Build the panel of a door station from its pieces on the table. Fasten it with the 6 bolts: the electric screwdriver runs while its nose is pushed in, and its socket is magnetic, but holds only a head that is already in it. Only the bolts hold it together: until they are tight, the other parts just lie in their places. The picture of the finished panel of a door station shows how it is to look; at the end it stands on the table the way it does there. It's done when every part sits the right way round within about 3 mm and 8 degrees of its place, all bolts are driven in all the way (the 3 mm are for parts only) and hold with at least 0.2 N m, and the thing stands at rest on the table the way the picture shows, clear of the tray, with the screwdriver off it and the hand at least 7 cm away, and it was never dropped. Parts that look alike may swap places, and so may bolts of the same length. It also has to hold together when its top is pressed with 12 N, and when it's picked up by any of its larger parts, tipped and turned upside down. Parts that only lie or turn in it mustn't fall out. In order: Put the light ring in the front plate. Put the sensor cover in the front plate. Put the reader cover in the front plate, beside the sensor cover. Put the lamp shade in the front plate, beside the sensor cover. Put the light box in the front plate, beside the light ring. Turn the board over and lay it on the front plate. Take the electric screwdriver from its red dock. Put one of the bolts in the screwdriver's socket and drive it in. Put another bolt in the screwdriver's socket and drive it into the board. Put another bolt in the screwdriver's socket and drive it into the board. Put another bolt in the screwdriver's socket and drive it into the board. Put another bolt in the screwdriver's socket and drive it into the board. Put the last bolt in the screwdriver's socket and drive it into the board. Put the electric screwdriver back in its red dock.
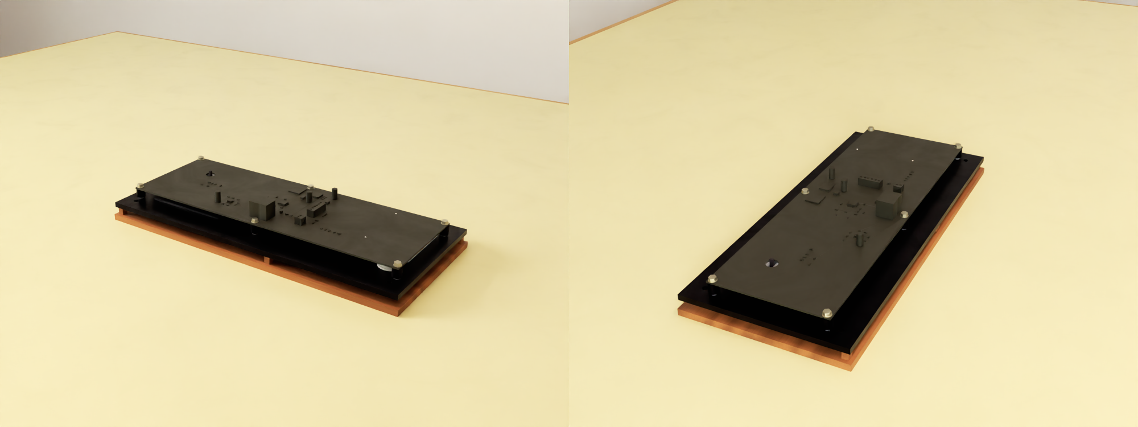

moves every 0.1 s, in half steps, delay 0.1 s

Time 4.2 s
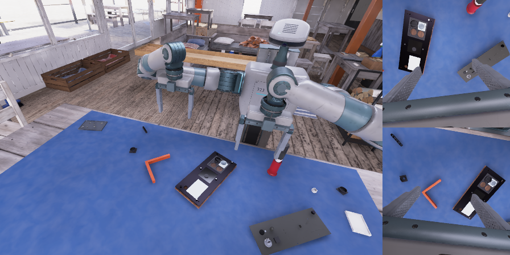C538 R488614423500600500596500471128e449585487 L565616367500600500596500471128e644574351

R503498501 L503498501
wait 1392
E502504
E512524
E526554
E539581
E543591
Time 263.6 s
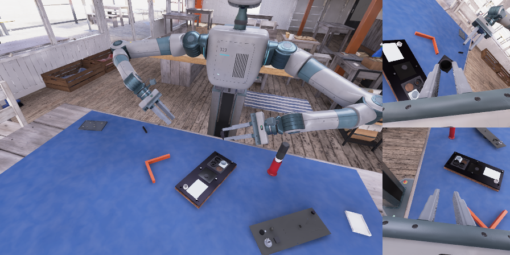C538 R477642446564574480461509408034e401574537 L543629405418551525485438577030e681585402

R398562577536532543500 L501546491433544481500e450472461
R396560576534534544500 L501546491435546480500
R396558576531536545500 L503544491437550480500
R397556573529538546500 L503544491441552478500
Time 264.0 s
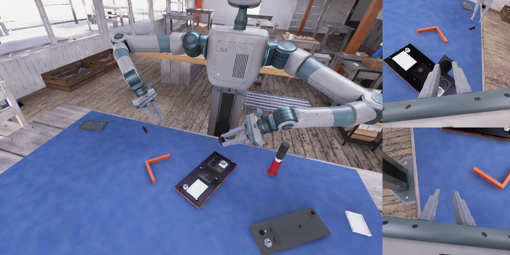C538 R459652459540591488441516421034e402568544 L543638403430569521504474597030e673581396

R397556573527540546500 L501542491445556477500
R404554569522538545500 L502542493449558476500
R412554562519534540500 L502542493451560475500e424472463
R434554550512526532500 L504542493453562475500
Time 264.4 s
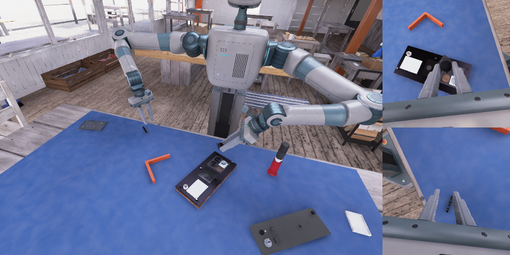C538 R442663472513599496421508439034e402565548 L543645402447583517536504593030e661578390

R456558534507516523500 L505540490456564474500
R477554520504508513500 L505540490460566472500
R490544509502504508500 L505540490464568471500
R497530503 L505540490468570470500e407472476
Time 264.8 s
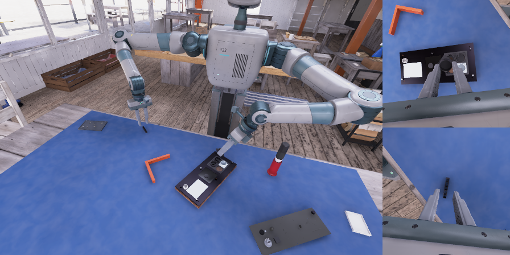C538 R434672477501600500415500448034e402568547 L544653400466594511570517570030e647573384

R501514502 L506538492472572469500
L506538492476572470500
L506540492482570468500
L506544494485560471500
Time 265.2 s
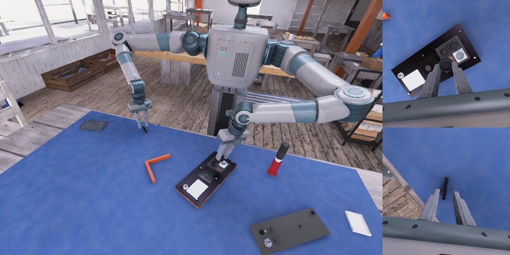C538 R433675477500600500415500448034e402569545 L544660398488599505594510531030e631570381

L505550496489544478500
L504550499494526487500
L504542499
L504528499499506498500
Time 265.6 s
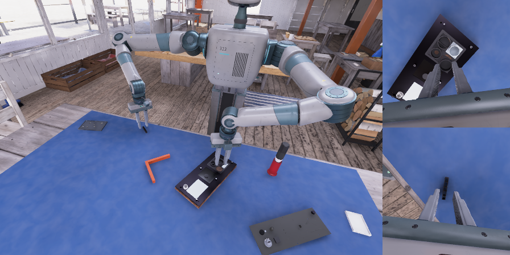C538 R433675477500600500415500448034e402569545 L544669397501600501600499506030e622572381

hold
L501504502
hold
hold
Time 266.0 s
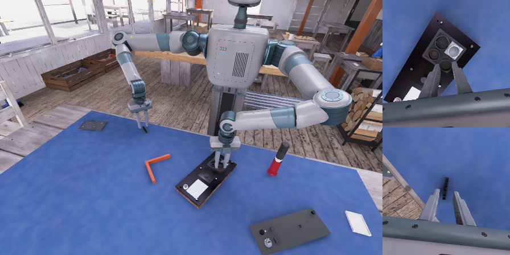C538 R434675477500600500415500448034e402569546 L545671397501600501600499505030e621574381

L502498501
hold
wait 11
L502504501501498502500
L502510501
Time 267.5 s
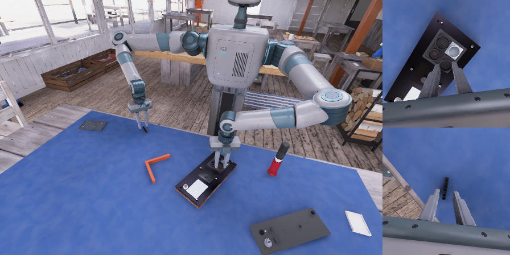C538 R434675477500600500415500448034e402569546 L544672397501600501600499505030e622574381

L502514501
L503514503
L503512503502498501500
L503510503
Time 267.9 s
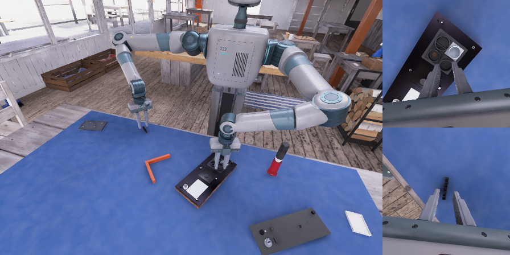C538 R434675477500600500415500448034e402569546 L545674397501600501600499506030e622576382

L503508503504500501500
L502506501506500500500
L502504501
hold
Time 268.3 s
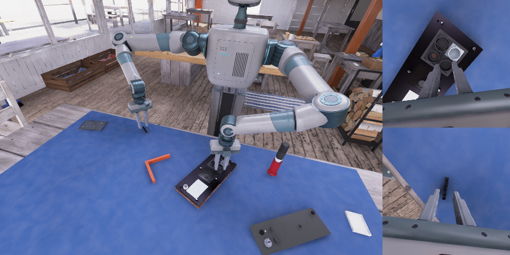C538 R434675477500600500415500448034e402569546 L545676397500600505600499506030e623577382

L502502499
hold
L501500498
L501500498
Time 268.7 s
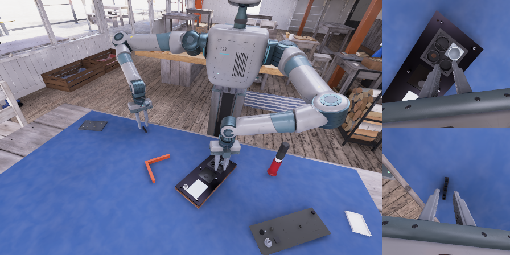C538 R434675477500600500415500448034e402569546 L545676397500600505600499506030e623577382

hold
L503500497
L503500497498500501500
L502502499496500499500
L502502499492500500500
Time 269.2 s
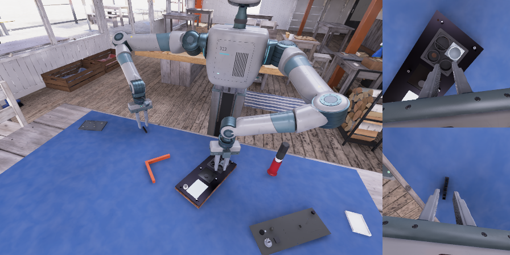C538 R434675477500600500415500448034e402569545 L545676397500600505600499506030e623577382

L502502501492500500500
L502500501494500500500
hold
hold
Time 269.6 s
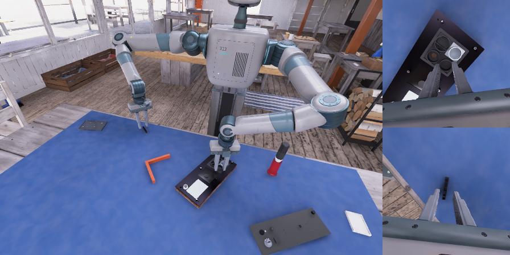C538 R434675477500600500415500448034e402569545 L545677397500600501600499506030e622577382

hold
R502498501
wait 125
R502498501500504500540
R502498501499518502540
R504498499497536505540
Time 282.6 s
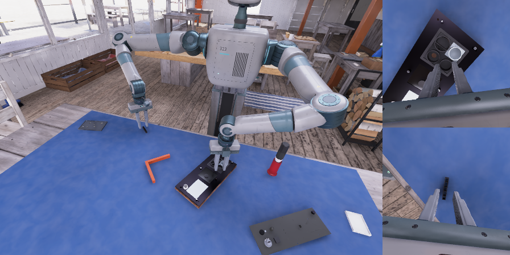C538 R434675477500600500414500449058e402569545 L545677397501600501600499506030e622577382

R506498498495558506511
R506500498494572508500
R506500500492582509500
R506500500490584509500
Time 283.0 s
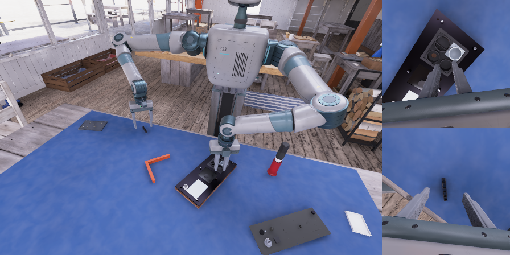C538 R434676477496600499402495481084e402570545 L545677397501600501600499506030e622577382

R506498500488586510500
R508498500486586509500
R508498500483586507500
R508500500483584507500
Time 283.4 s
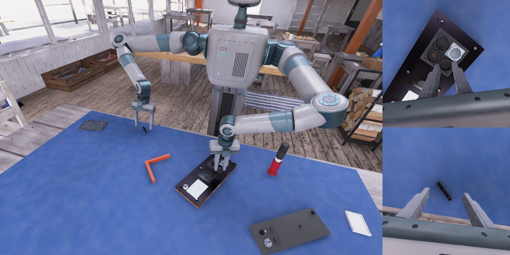C538 R435676477488599495406491533084e402572545 L545677397501600501600499506030e622577382

R506500500483582505500
R506498498485576505500
R506498500487564504500
R504498501489550504500
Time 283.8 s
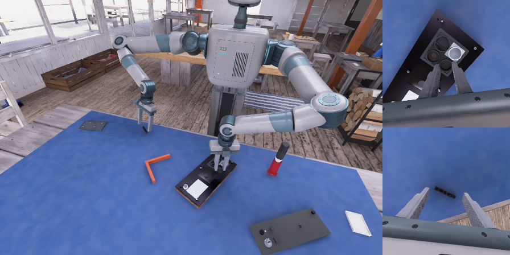C538 R436676476483598493432493573084e402575544 L545677397501600501600499506030e622577382

R504498501492532502500
R502498501494520502500
hold
hold
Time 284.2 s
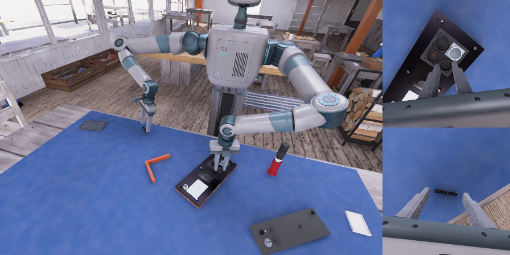C538 R436676476480598492448496585084e403576543 L545677397501600501600499506030e622577382

hold
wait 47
R502498501502494499460
R502498501506480498460
R500498500510460497460
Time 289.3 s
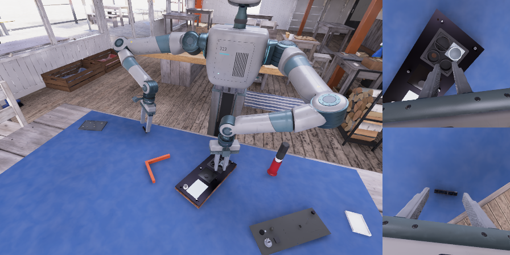C538 R436676477480598492446496584060e403575543 L545677397501600501600499506030e622577382

R500498500514440498487
R501496502516426497500
R501496502515418495500
R501496502515416495500
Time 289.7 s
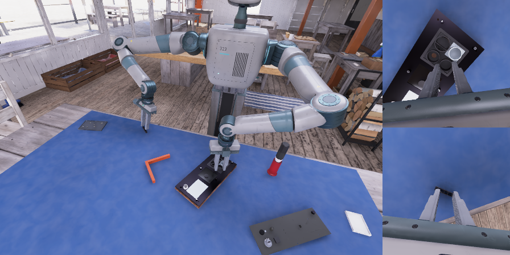C538 R436676476484599494420491560032e402574544 L545677397501600501600499506030e622577382

R501496502515414493500
R501498502513414494500
R499496502512414492500
R501496502510416493500
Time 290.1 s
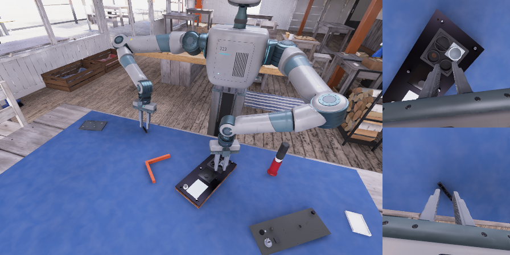C538 R436676477491600496401491512032e402572545 L545677397501600501600499506030e622577382

R499496502510420493500
R501496502508426491500
R501496502504438493500
R501498502503452495500
